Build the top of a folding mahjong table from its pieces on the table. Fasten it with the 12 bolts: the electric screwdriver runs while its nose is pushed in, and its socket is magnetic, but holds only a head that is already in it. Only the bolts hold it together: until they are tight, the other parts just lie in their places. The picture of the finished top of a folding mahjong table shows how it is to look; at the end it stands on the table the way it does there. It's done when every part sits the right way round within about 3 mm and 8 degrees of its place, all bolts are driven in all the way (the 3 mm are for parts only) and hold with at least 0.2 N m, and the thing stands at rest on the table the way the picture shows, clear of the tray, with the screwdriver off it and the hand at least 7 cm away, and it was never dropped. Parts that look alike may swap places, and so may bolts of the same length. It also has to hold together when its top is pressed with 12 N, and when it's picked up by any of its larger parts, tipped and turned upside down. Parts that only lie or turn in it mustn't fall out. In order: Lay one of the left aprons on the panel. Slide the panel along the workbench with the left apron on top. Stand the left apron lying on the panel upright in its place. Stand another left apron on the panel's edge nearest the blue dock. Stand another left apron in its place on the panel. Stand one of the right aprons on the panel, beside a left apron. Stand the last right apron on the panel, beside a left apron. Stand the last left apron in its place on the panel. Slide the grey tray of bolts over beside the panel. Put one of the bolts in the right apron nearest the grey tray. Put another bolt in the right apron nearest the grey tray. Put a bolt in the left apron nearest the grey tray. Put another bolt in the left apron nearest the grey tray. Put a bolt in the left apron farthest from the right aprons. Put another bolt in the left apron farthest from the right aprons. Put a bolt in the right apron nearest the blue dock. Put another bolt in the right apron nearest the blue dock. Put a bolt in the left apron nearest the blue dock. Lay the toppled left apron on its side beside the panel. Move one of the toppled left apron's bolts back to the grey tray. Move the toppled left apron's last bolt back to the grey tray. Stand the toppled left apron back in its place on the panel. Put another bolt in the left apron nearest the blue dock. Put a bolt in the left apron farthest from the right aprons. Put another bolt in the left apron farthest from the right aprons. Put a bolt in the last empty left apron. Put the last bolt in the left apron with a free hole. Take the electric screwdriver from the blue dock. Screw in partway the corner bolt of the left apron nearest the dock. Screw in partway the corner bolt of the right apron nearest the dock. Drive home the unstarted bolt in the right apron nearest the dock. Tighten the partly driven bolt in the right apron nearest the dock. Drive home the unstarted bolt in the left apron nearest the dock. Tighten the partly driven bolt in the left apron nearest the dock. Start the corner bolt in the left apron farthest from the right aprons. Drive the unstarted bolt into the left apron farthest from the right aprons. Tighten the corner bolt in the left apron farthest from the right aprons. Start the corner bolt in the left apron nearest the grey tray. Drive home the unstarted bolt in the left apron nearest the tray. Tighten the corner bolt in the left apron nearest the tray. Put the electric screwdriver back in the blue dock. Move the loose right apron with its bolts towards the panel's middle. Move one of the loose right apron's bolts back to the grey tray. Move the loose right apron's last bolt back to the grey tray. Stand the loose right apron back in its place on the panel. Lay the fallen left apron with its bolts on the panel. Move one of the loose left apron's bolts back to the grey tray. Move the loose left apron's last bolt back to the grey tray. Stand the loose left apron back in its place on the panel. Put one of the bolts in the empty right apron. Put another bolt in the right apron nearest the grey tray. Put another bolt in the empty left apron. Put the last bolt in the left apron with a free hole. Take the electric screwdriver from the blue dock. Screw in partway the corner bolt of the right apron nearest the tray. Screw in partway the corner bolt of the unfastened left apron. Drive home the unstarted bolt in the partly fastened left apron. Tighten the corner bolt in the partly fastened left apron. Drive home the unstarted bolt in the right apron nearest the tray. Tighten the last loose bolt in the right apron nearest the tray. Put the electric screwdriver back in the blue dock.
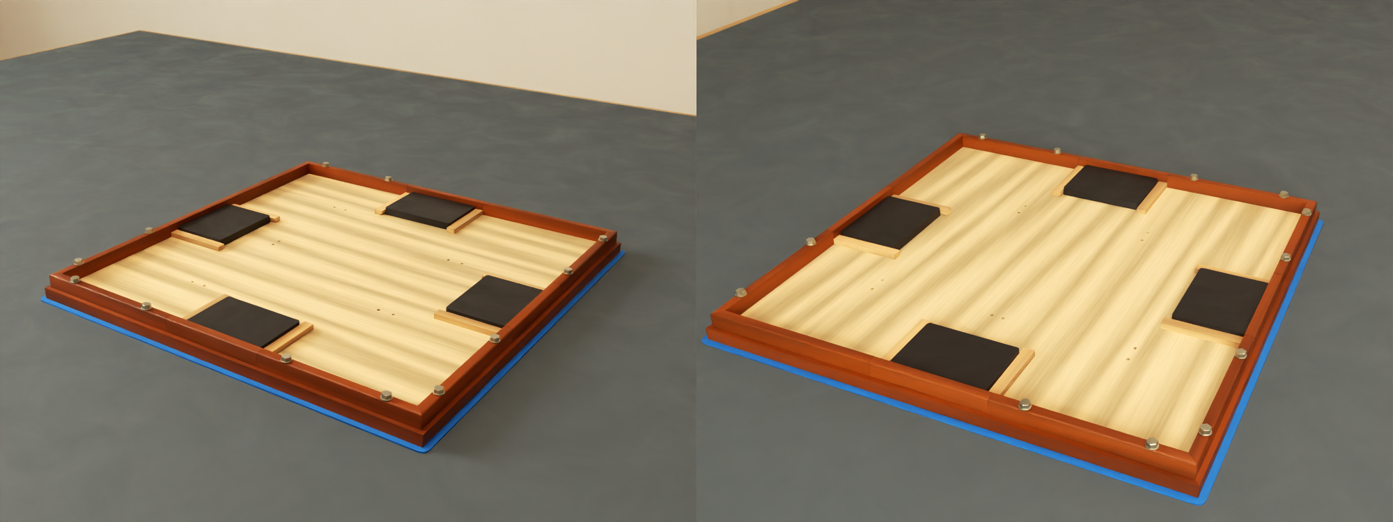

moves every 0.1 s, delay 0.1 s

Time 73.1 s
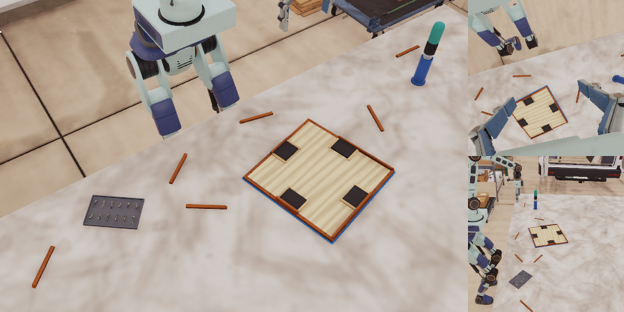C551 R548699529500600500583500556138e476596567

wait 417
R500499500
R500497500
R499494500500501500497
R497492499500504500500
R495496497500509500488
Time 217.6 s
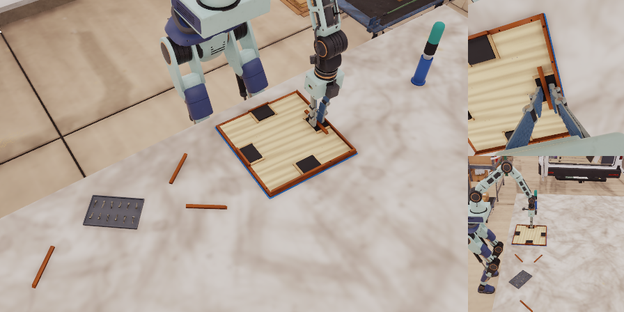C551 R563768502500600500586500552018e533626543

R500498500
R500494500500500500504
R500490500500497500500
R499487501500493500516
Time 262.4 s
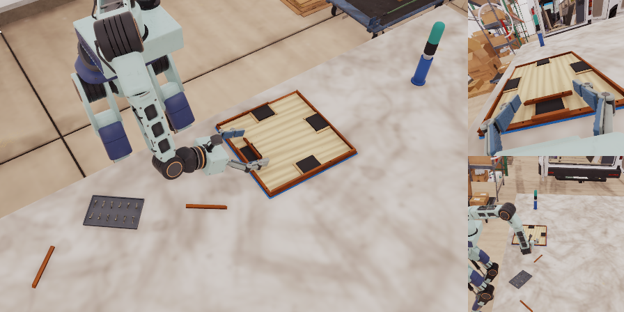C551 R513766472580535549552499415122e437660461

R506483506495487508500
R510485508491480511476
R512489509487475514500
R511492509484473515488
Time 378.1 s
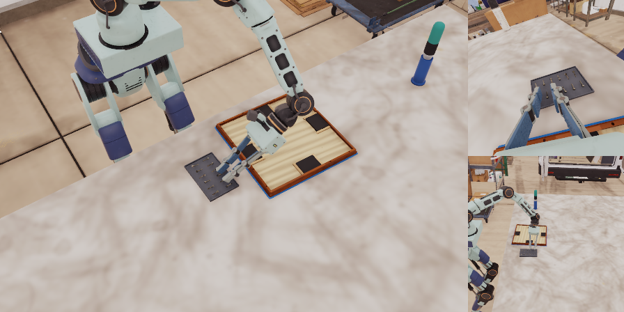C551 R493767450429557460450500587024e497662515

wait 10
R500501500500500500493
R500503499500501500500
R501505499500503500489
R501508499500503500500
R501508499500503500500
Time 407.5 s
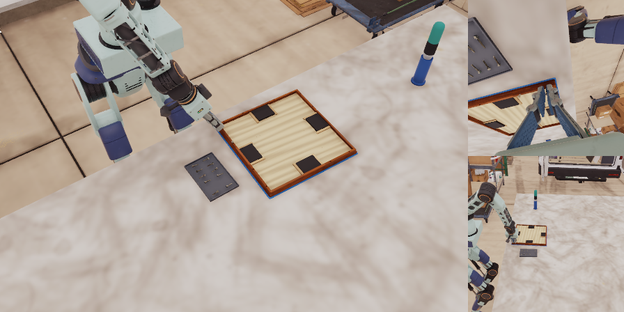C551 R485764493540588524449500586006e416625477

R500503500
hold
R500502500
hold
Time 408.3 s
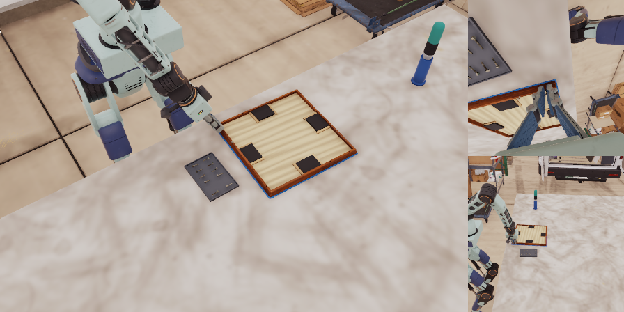C551 R485766493540588524449500586006e416627475

hold
hold
hold
hold
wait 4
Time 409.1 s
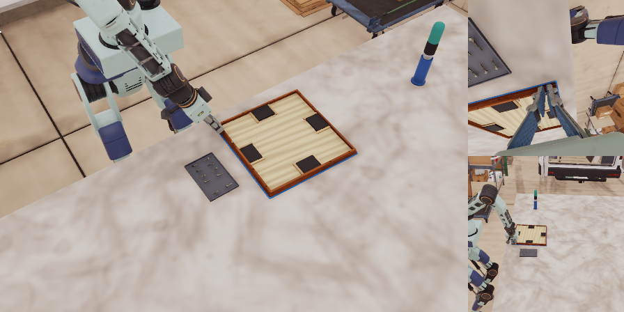C551 R485767493540588524449500586006e416627475

R500500500500500500503
hold
hold
hold
hold
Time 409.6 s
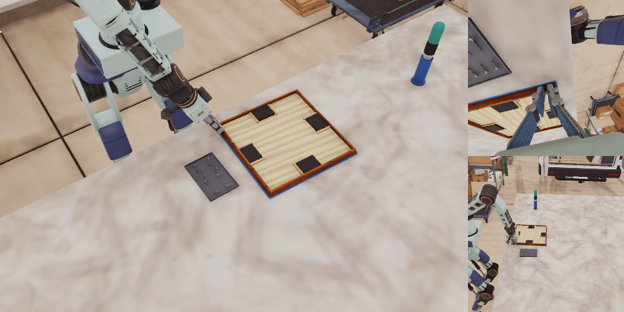C551 R485767493540588524449500586009e416627475

hold
hold
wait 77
R500497500
R500494499
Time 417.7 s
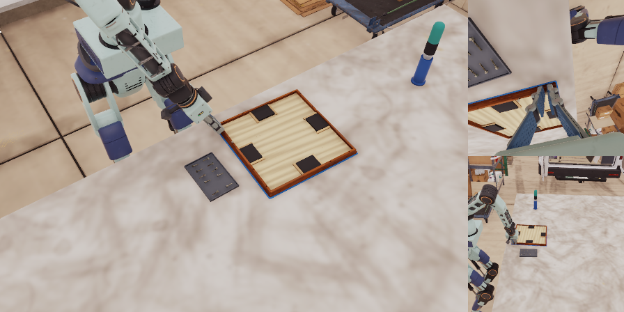C551 R485767493540588524449500586009e416627475

R499488497499500502500
R498485494497499506503
R497485488493499512500
R497487482490499518506
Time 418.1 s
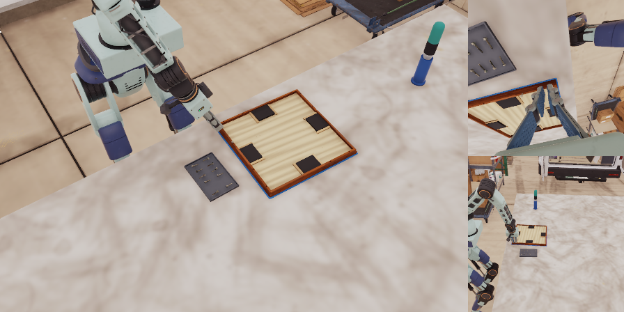C551 R484762491534592521448500585013e419621481

R498491479489499520500e559477548
R498494478488498520500
R496497478487498520500e548496535
R496498475485498523500e548504529
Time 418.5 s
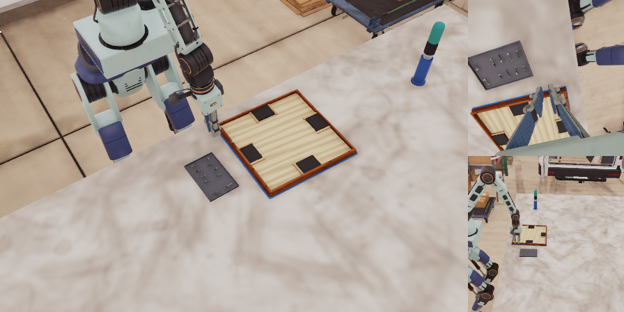C551 R483759483507600506446499584015e442611500

R494501469482498528505e556515526
R494503464479498531500
R494505463477498532500
R494507465477498532500
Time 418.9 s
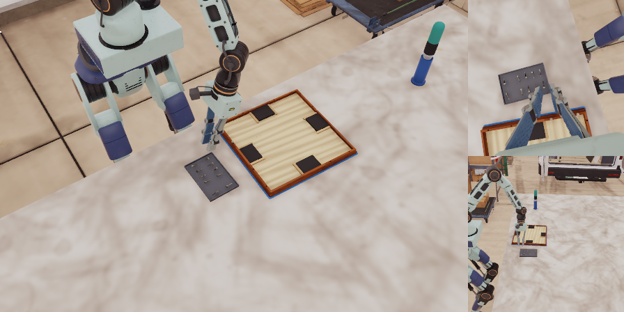C551 R480759467463590477444499583020e472621513

R494510466478497530504
R496513472482497525500
R497516480486498518500
R497515488491498511500
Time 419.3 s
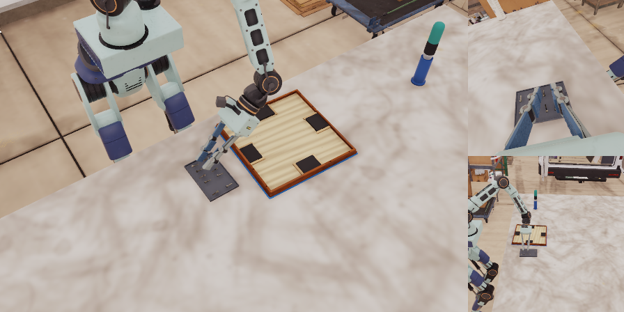C551 R478764456436562455442499582024e492645519

R498511494496499505500
R499506498
hold
hold
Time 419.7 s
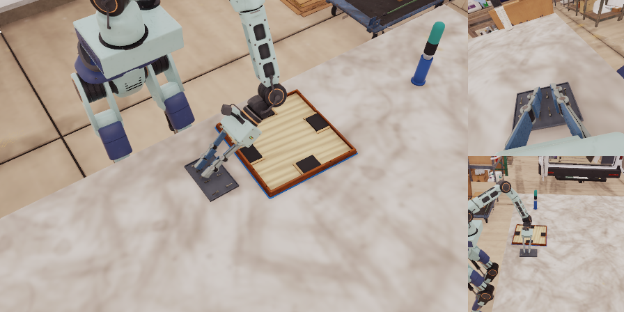C551 R478767454433557453442500581024e495651520

hold
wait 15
R500500500500500500492
R500502500
R501504500500500500487
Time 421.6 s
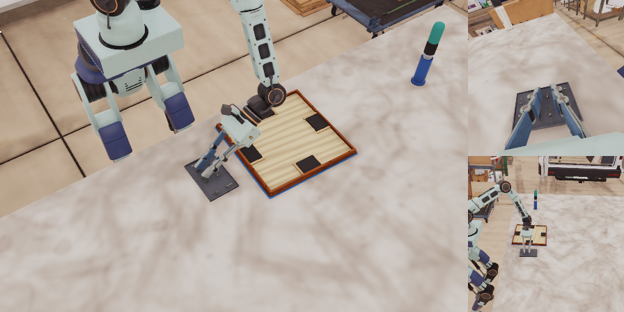C551 R478767454433558453442500581018e495651520

R501506499
R501507499
R500506500
R501504500
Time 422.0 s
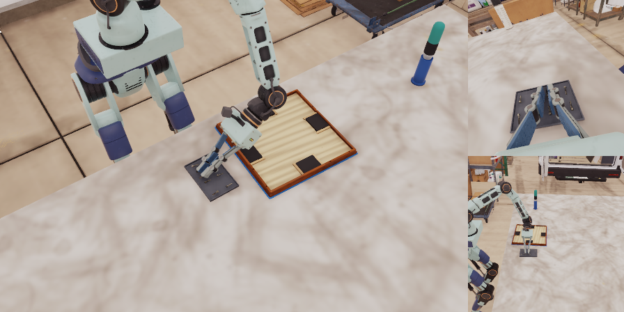C551 R478770454433558453442500581010e496653519

R501502500500499500500
R500501500
hold
hold
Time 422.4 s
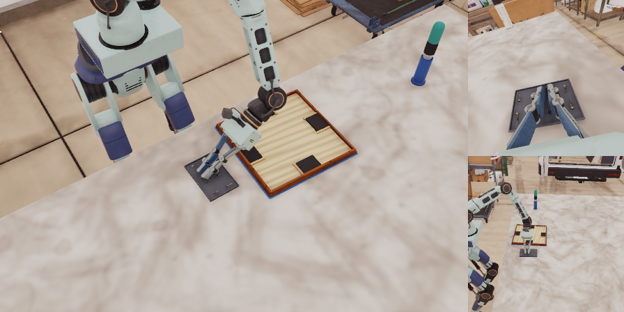C551 R478771454434557452441500581011e496654519

hold
R500501500500500500495
R500501500500500500495
R500501500500500500495
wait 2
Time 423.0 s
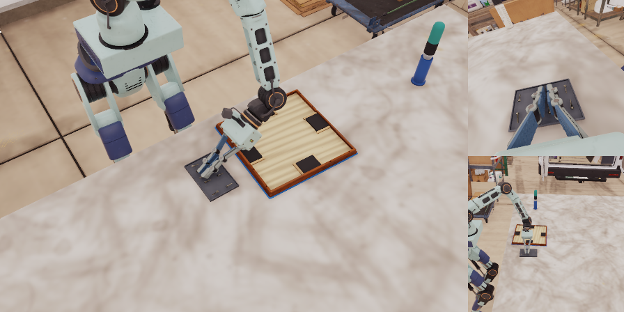C551 R478771454433557452441500581006e496654520

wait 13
R500499500
R500496500
R501490499501501499500
R502486499502501496500
R507484500506502491500
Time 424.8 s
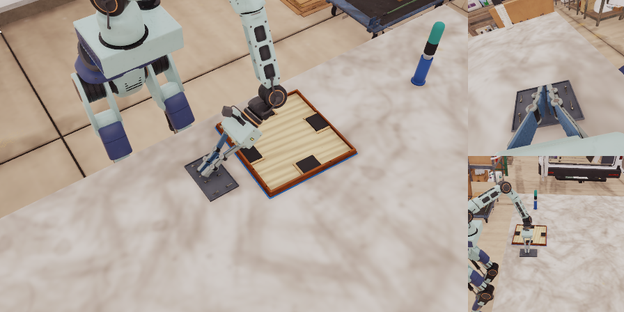C551 R479768454434559453442500581006e496652519

R513484501511504485500
R518487500515506478500
R522490499518507472500
R525492499519507469500
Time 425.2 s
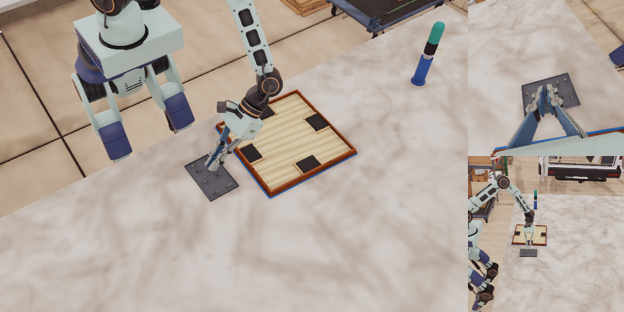C551 R486762454454584472448500585006e479632508

R527493500518507467500
R527494500517507467500
R527494500517507466500
R527496499516507466500
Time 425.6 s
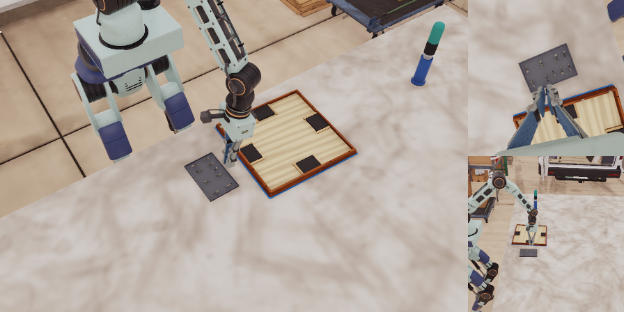C551 R497759454492600496456500590006e461623496

R526498499515507467500
R522502499512506472500
R517506499509505477500
R510510500505503485500
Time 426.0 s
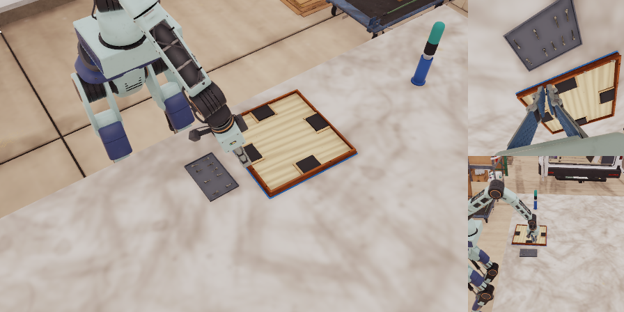C551 R507759454534593514464500593006e436627478

R505512500503501492500
R503511501
R501508500
hold
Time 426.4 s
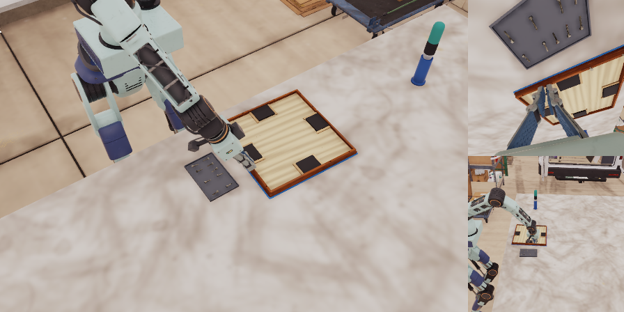C551 R509764454544588517465500594006e427635470

hold
hold
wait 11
R500501500
R500502500
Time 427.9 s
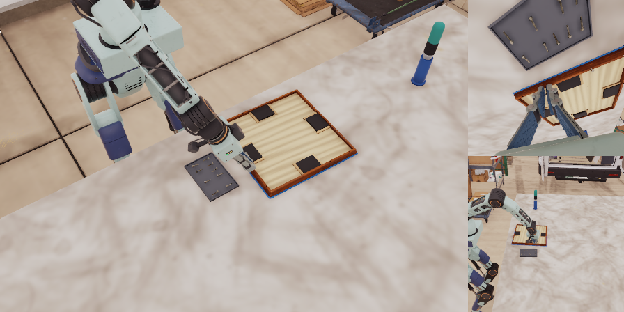C551 R509764454544588517465500594006e427636470

hold
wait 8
R500501500
R500502500
R500503500
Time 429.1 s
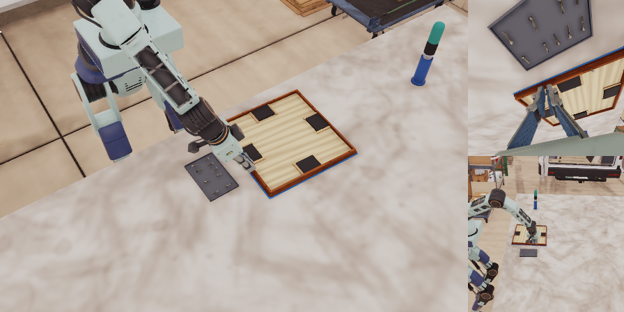C551 R509764454544588517466500594006e427636469

hold
R500502500
hold
R500502500
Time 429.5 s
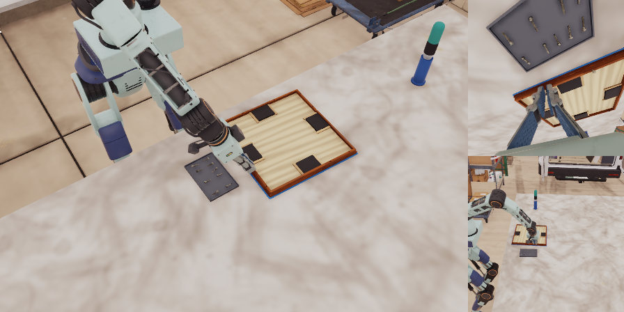C551 R509765454544588517466500594006e427637469

R500502500
R500503500
R500504499
hold
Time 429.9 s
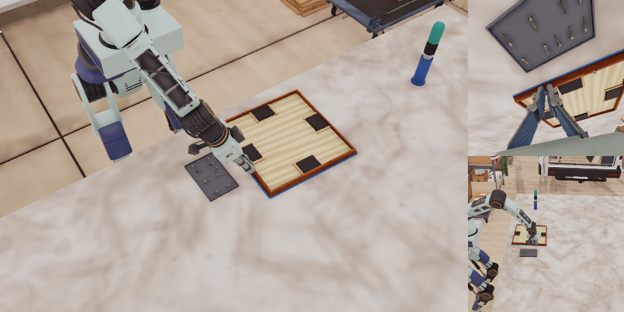C551 R509766454544588517465500594006e427637469

hold
hold
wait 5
R500500500500500500503
hold
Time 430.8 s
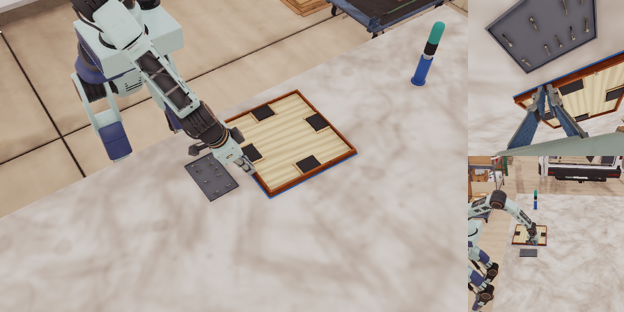C551 R509767454544588517465500594006e427638468

hold
hold
hold
hold
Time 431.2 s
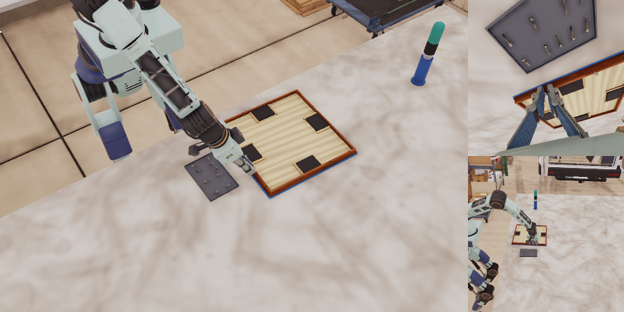C551 R509767454544588517465500594009e427638468

hold
hold
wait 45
R500499500
R500497501
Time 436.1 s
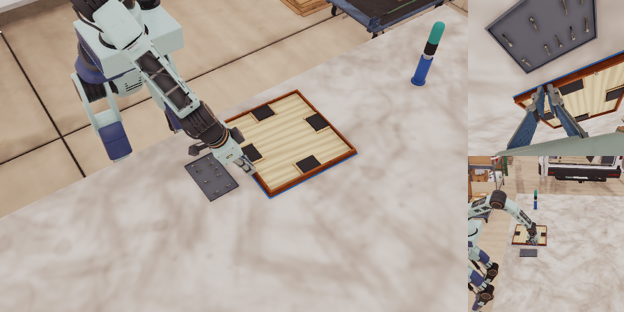C551 R509767454544588517465500594009e427638468

R500494501500501500500
R499489500499503501500
R499485499499507504505
R499485498499515508500
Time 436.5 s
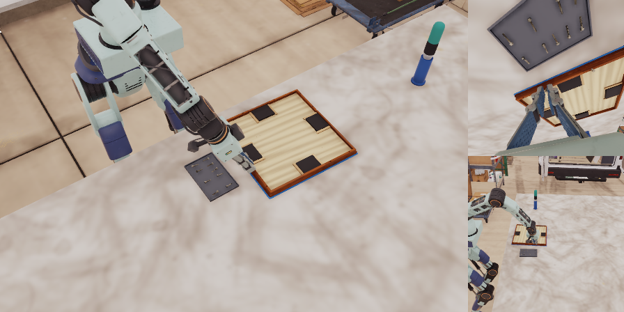C551 R508764454543589514469500595009e427635470

R498487498498522511503
R496491498499529515500
R494494497500533517500
R494495496502534517500
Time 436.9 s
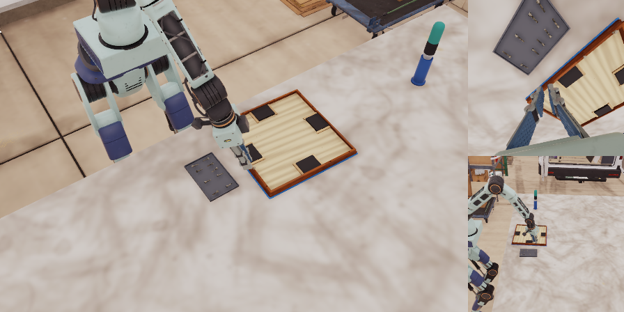C551 R507759453526597499511498599013e448621489

R491496497504534517500
R489499499506534517500
R489501500508535516504
R488501500510535515500
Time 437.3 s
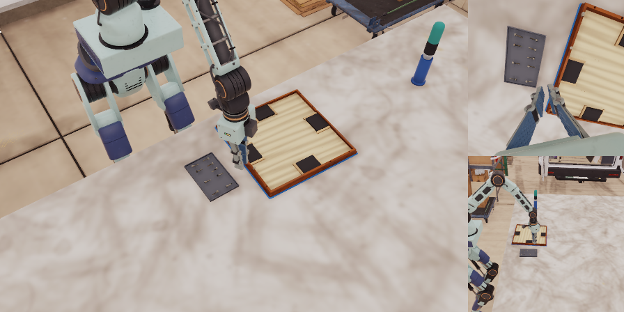C551 R503758452501600501559499581014e465624500

R486501500512534513504
R486501500514533511500
R485502500515534509500
R484502501516534506500
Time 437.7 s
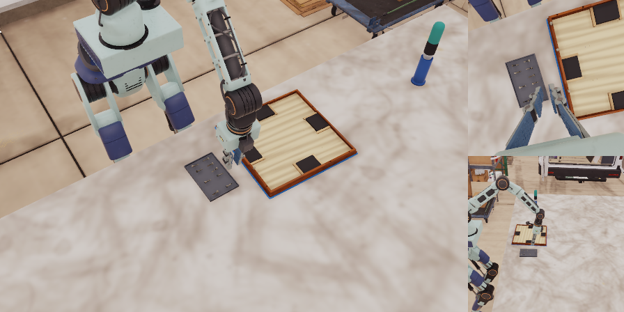C551 R497758452490597520588500547018e470631497

R482502502516534504500
R481502502517534502500
R481503502517534500504
R480504502517534497500e474511473
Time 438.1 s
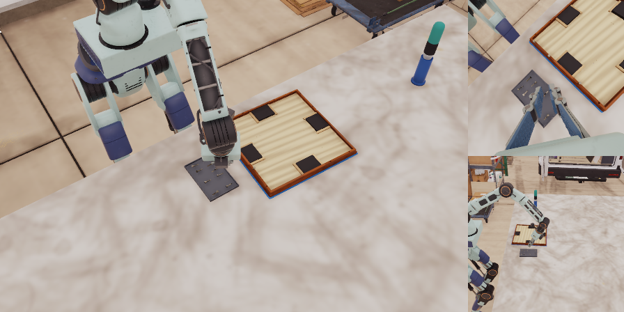C551 R490759453502589546600500497018e465639485

R479504503516534495500
R477504503516534493500
R477505502515534492500
R477508501513533490500
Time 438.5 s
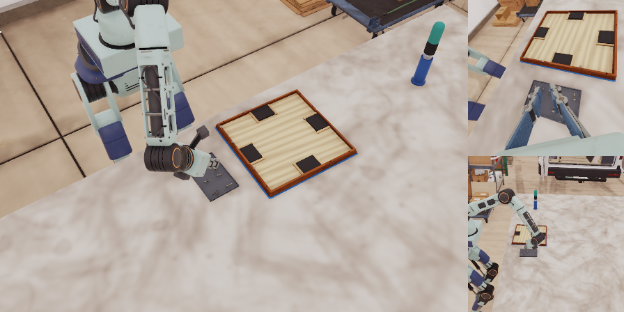C551 R480760454535574557585500448022e452642474

R478510502511530489505
R481512501508524491500
R488513500505516494500
R494511500502508497497
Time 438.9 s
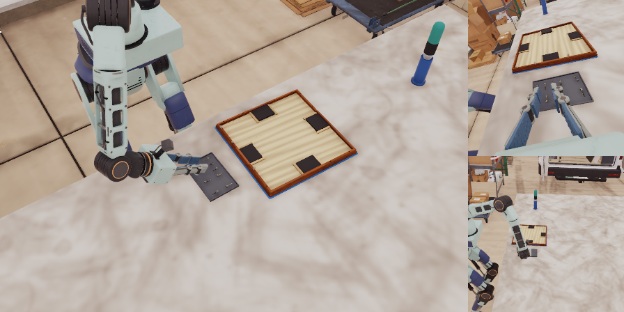C551 R472766454568558545555500417026e432648464

R497507501
R500503501500500500500
hold
hold
